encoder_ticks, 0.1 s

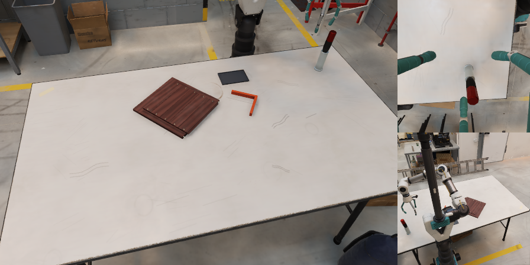R joints 129 -3 -107 90 -53 75 119, 364 194 1050, -1 -1 -100, -81 59 0, 109, tips 0 -61 199, 53 31 199, -53 31 200. Torso joints 315. Base. Camera 1486 -702 1783, -63 18 -76, 26 96 1
3517,2016,831,3076,1446,2901,3396,109,0,-61,199,53,31,199,-53,31,200,315,0,0,2048

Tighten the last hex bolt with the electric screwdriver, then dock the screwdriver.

3509,1907,842,2958,1465,2914,3397,109,0,-61,199,53,30,199,-53,31,199,315,0,0,2048
